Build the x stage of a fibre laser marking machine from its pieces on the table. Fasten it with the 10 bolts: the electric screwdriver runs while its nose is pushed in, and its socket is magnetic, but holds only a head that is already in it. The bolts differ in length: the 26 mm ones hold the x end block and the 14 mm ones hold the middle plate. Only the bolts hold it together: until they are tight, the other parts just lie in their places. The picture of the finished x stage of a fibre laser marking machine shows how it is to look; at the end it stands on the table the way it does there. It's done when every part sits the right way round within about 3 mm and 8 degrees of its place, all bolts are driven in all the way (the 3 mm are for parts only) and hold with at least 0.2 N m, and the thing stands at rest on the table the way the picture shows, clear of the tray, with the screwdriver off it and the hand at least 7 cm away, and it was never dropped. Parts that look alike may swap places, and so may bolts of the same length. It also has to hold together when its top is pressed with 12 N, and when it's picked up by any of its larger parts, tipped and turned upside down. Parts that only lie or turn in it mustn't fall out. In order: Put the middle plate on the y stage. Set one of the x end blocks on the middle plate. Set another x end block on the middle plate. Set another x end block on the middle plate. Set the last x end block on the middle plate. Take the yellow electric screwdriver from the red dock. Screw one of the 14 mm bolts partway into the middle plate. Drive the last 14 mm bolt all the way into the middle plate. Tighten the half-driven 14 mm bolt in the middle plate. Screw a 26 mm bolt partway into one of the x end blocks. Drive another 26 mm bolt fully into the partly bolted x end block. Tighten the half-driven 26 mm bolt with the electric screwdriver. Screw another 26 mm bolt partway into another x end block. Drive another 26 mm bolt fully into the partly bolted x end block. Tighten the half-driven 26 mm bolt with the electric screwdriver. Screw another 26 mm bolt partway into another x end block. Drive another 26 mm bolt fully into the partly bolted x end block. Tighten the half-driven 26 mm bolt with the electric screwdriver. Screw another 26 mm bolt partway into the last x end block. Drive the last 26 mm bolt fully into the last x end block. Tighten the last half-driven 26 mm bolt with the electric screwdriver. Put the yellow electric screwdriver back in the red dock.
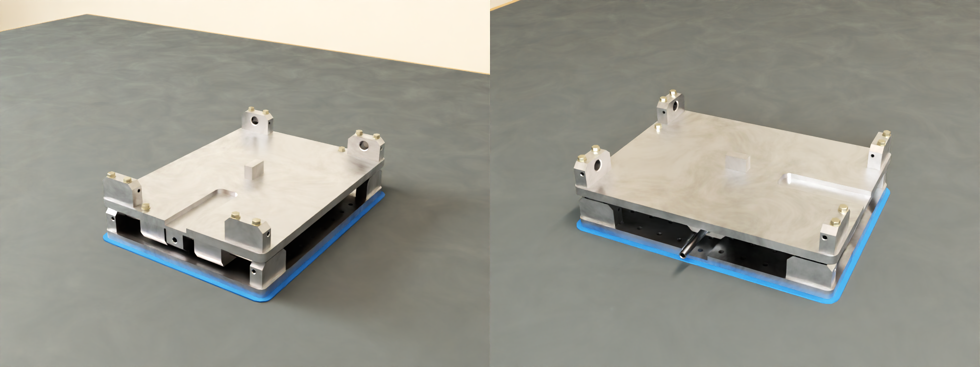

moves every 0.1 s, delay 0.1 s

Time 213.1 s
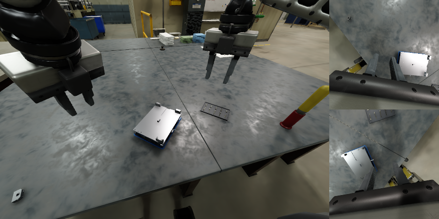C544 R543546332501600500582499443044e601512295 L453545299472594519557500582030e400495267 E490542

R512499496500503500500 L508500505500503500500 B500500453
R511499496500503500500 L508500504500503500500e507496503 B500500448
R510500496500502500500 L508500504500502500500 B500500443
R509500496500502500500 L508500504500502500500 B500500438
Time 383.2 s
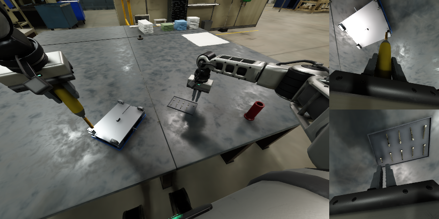C548 R543609366499600500411500546009e589544312 L428558315486596526412500453034e387499247 E482547

hold
hold
R500500500
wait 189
R500501499500499500500
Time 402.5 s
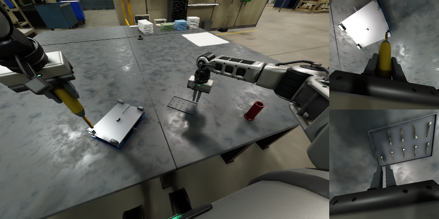C548 R543609367500600500411500546009e589544312 L428558315487596526412500453034e387499247 E482547

R498505497500497500500
R496508495500496499500
R496508496500496500500
R497507497500497500500
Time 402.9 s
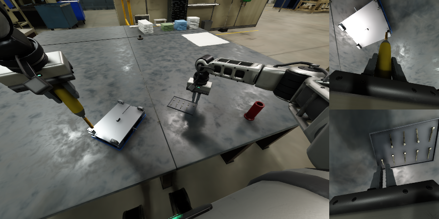C548 R542612365500600500409500541009e589545311 L428558315487596526412500453034e387499247 E482547

R498507498500498500500
R498506498500498500500
R499505499
R500504499
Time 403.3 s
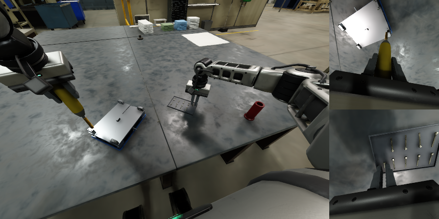C548 R541614364500600500408500539009e589547311 L428558315486596526412500453034e387499247 E482547

hold
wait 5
R500501500500500500491
R501501500
R502501500
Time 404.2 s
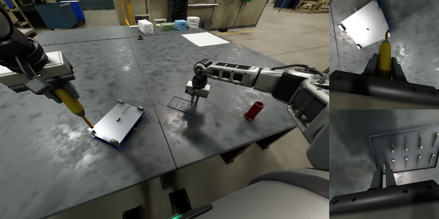C548 R541615364500600500408500539002e589547312 L428558315487596526412500453034e387499247 E482547

hold
hold
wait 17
R500500499 L504498501500500499500
R496493497498502502500e500494501 L521495506502500494500
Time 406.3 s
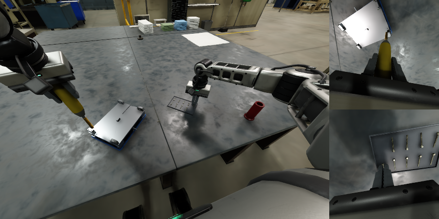C548 R542615364500600500408500539002e589547311 L428558315487596526412501453034e388499247 E482547

R490485494496504504500 L539492511504500488500
R482483488493508508500 L548490513505500485500
R473486481489511512500 L549490513505500484500
R467488477486513514500 L548490512505500484500e510501513
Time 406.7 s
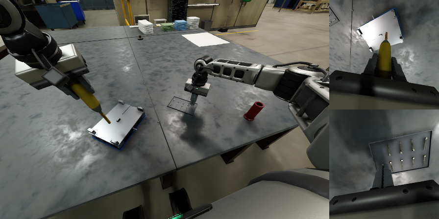C548 R536610360491599492412495547002e589545312 L445556319504595531413519454034e391500253 E482547

R463489476485514516500 L545491512505500486500
R461489475485515517500 L538495511505500488500
R460489475484516517500 L530499508504500490500
R460489475484516518500 L517500504
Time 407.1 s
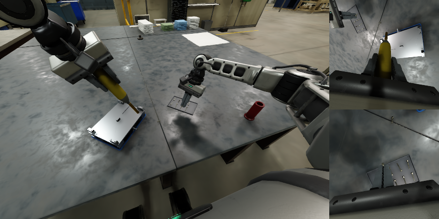C548 R519604350464590476427489567002e589549311 L463553324522590538419539455034e395500259 E482547

R460489476484516518500
R461488476484516517500
R461488476484516517500e506511492 L500499500
R464489478485515517500
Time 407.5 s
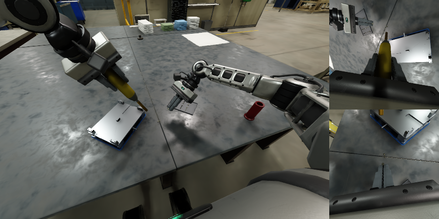C548 R502599339436570468448491585002e591554308 L466553325525589538420541456034e396501260 E482547

R466491481487514515500
R469495484490511512500
R474498487493508509500 L499499499500500499500
R485500493496504504500
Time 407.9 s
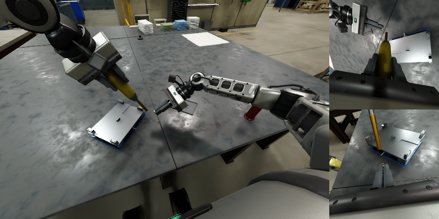C548 R487596331418550471466499594002e591560305 L466553325525589538420541456034e395501260 E482547

R495500497
R500500500500500500500
hold
hold
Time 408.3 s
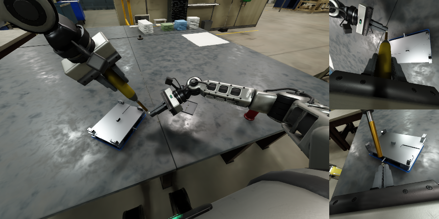C548 R485596330416547472468500595002e590561305 L466553325525589538421542456034e395501260 E482547

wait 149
R500499500500500500507
R498497499
R497495498
R496493498
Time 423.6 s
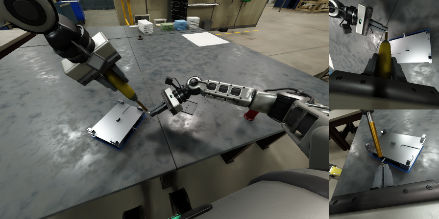C548 R484595330416547472468500595002e590560306 L466553325525589538421542456034e395501260 E482547

R496493499
R497494499
R498496499
R499497499
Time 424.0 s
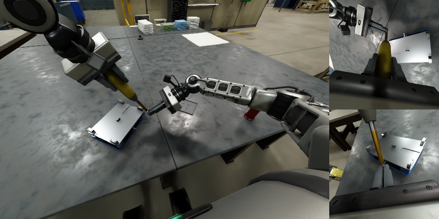C548 R483592329416547472468500595002e589559306 L466553325525589538421542456034e395501260 E482547

R499497499
R499497500
R499497500
L501499500
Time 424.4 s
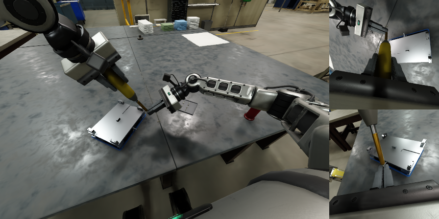C548 R483591329417547472468500595002e589559306 L466553325525589538421541456034e395501259 E482547

hold
hold
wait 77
R499498499
R498496499
